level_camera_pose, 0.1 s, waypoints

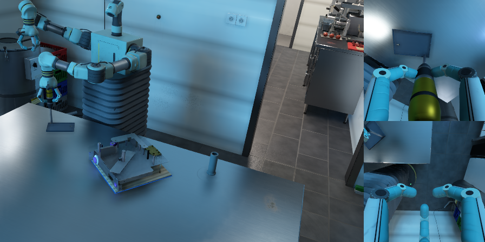R -820 677 2048, 1 100 0, -65 0 76, 36, tips 0 -26 133, 23 13 133, -22 13 133. L -639 879 1793, 3 100 -3, -68 0 -74, 28, tips 0 23 132, 17 -13 131, -21 -6 130. Base. Camera 1025, 5 46 89, 99 -11 0
R295669762501600500435500576036t500500500i500500500m500500500 L340720698503600497432500426028t500500500i500500500m500500500 B500500500

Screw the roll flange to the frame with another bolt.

R295669762501600501435500576037t500499500i501500500m501499499 L339720699502600497419500442013t500485492i479515481m521509482 B500501500
